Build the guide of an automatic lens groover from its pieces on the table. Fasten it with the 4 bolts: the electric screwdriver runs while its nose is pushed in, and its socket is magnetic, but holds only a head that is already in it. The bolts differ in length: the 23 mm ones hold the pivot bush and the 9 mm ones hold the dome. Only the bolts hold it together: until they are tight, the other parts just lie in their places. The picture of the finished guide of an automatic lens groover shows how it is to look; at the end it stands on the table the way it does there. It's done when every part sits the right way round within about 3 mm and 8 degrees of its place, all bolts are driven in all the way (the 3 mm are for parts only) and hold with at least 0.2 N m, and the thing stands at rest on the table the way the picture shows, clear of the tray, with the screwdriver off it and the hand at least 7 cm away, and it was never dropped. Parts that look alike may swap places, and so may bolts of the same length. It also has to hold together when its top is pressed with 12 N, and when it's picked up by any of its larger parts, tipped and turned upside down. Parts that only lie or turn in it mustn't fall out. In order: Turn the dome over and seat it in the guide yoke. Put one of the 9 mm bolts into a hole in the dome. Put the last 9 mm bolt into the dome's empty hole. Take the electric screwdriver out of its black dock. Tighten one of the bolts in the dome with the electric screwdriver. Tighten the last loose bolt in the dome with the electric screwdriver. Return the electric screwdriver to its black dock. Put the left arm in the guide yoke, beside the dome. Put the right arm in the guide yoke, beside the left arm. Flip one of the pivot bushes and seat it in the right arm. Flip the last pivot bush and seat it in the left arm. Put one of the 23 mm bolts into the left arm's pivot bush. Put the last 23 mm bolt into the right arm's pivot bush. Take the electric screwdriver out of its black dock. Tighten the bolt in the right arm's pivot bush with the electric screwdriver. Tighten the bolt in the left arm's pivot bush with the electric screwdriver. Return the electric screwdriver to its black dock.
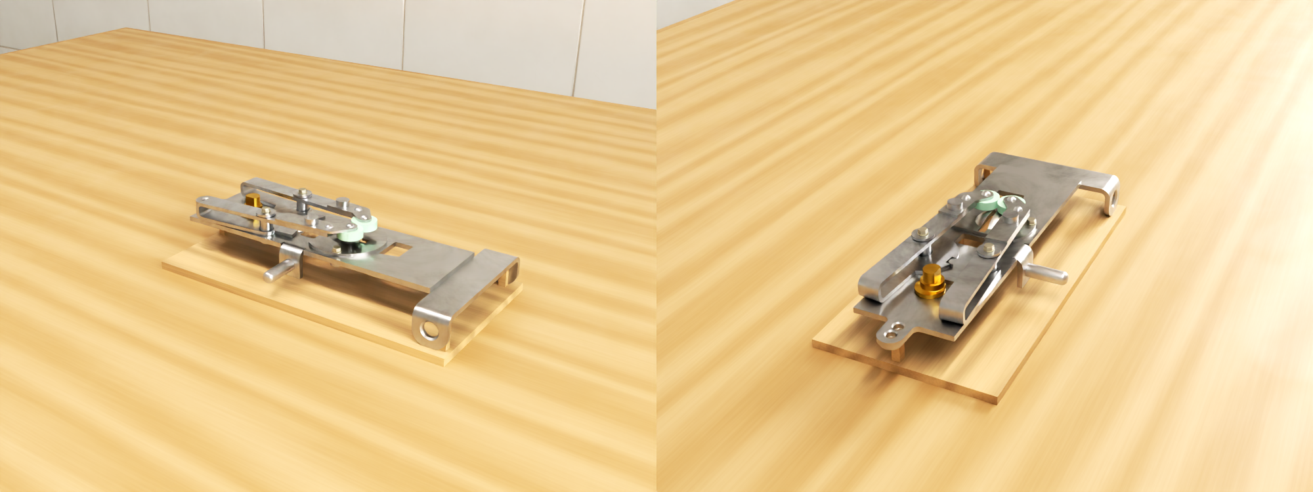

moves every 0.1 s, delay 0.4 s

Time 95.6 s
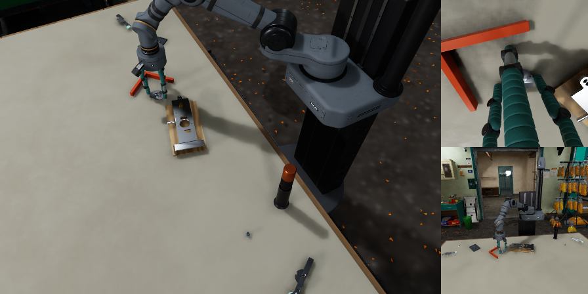C555 R434755503499600499599501517068e477641494

hold
hold
hold
hold
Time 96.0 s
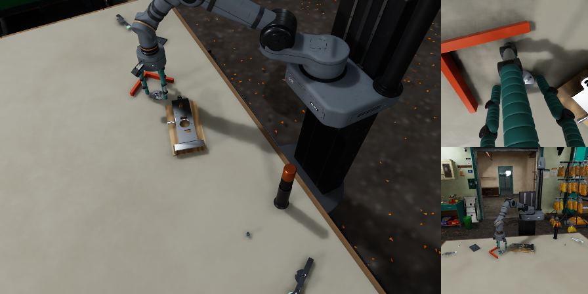C555 R434755504500600499599500517077e477642494

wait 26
R500500498500500500503
R499499496
R497498493500498500493
R496498490
R497499489500498500492
R497500492500498500500
R498500495
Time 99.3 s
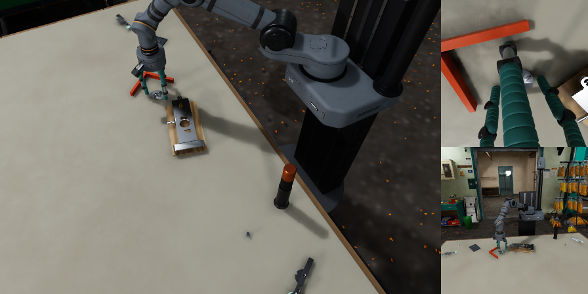C555 R434755503500600499599500517080e477642494

hold
hold
R500500500500500500480
hold
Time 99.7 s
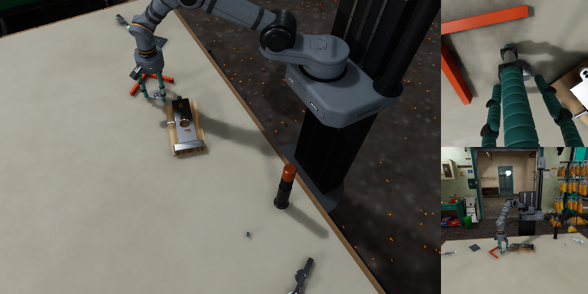C555 R432754499500600499598500520072e476642491

hold
hold
hold
R500500500500500500493
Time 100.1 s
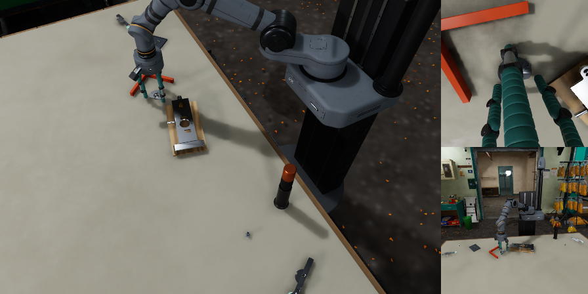C555 R432754498500600499598500520066e476642491

R500500500500500500504
hold
hold
hold
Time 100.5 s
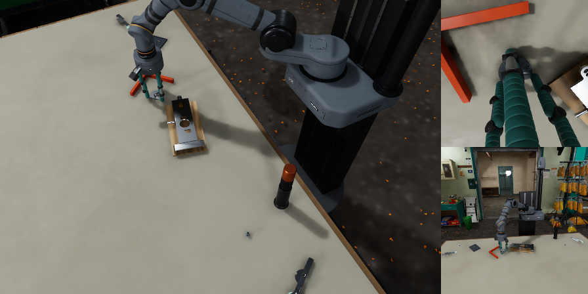C555 R432754498500600499598500520056e476642491

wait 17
R500499500
R500495500
R501489499500498500500
R502481498500494500500
R504474495500489500500e510482500
R506472492500482500500
R507474491500477499500
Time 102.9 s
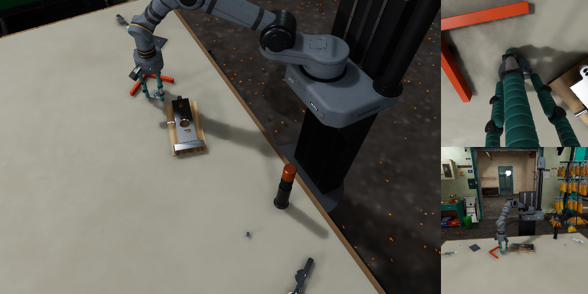C555 R432754498500600499598500520056e476642491

R508479490500475499500
R508484489500474499500
R508490489500473499500
R508494489500473499500
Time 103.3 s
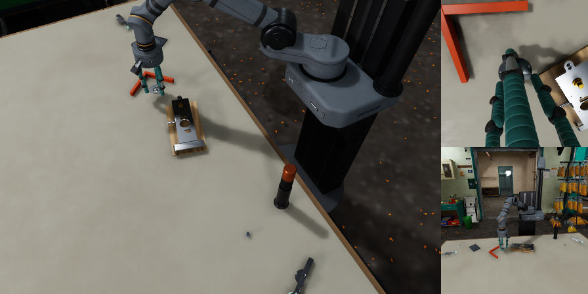C555 R433743496499600500593501537056e481634490

R508496489500473500500
R508496489499473500500
R508496489499474499500
R508497489500474499500
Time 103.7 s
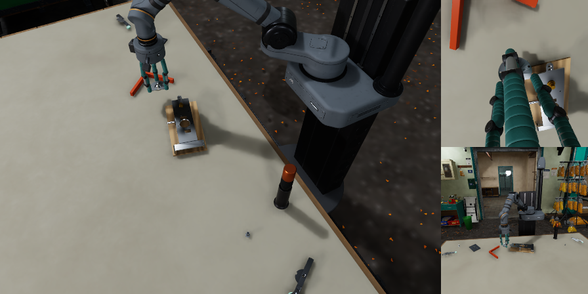C555 R437736492500600500571500570056e485628487

R508497489500473500500
R508497489500473500500
R508498489500473500500
R508499489500473499500
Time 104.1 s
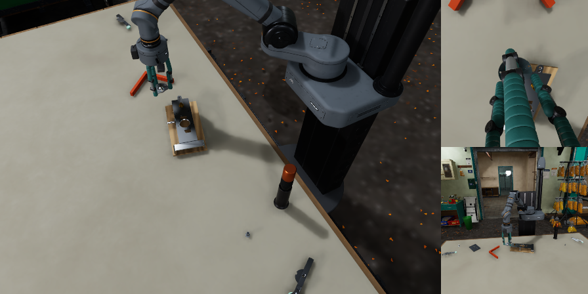C555 R440734487500600499537501593056e487625485

R508500488500474499500
R508500488499474500500
R508499489499473500500
R508499489500473500500
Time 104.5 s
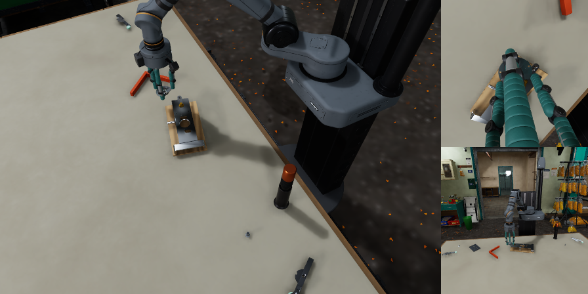C555 R443733482500600500502500600056e490622483

R508500489500474499500
R508500489500473499500
R508500490500473500500
R509500489500473500500
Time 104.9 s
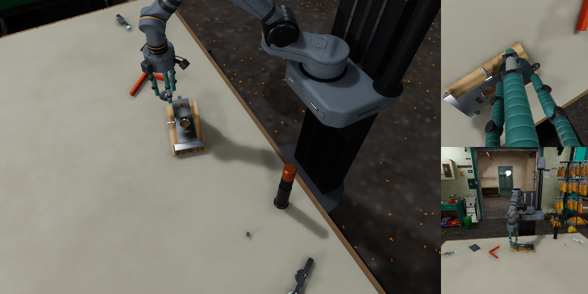C555 R447733477500600499457501590056e492620481

R508500489500474500500
R508500489500474500500
R508500489500473500500
R508500489500473499500
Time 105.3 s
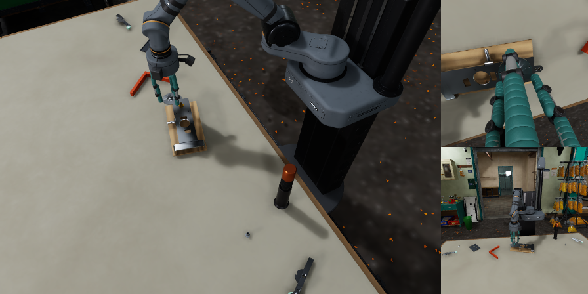C555 R451733472501600500424500566056e494619478

R507500489500474499500
R508500489499474500500e506500498
R508500490499473500500
R508500490500473500500
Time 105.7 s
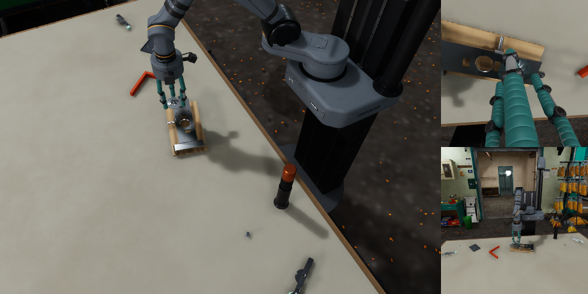C555 R455733467500600500405500530056e496618476

R507500488500473500500
R508502488500473500500
R508507489500474500500
R507513491500477500500
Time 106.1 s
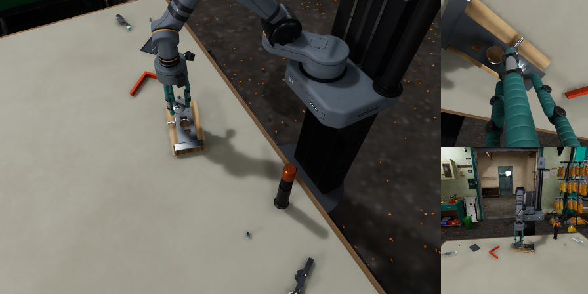C555 R458733462500600500401500489056e498618474

R505518492499482500500
R504521495499487500500
R502517498500493500500
R500510499
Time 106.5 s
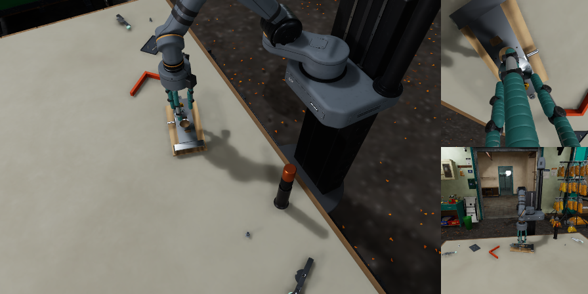C555 R462735458500600500413500450056e499617471

R500504499
hold
hold
hold
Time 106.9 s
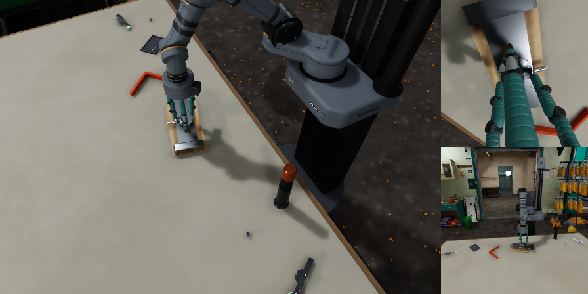C555 R463743455500600500425500434056e496622468

hold
hold
hold
hold
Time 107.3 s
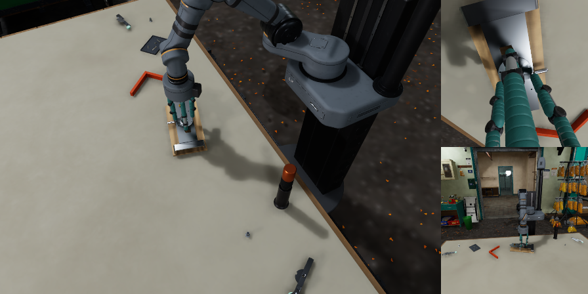C555 R463744455500600500425500434056e495622468

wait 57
R500502500500499500500
R499504500500497500500
R499504500500497500500
hold
hold
hold
hold
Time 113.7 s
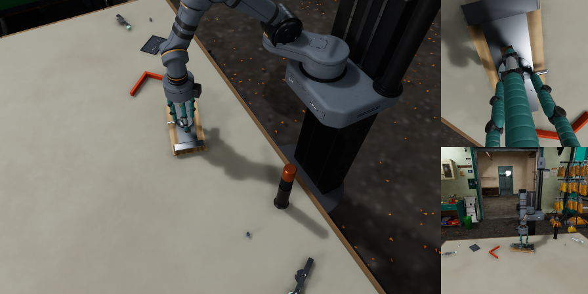C555 R463745455500600500427500432056e495623468

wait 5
R500501500
R500503500
R500505500e501506501
R500505500
hold
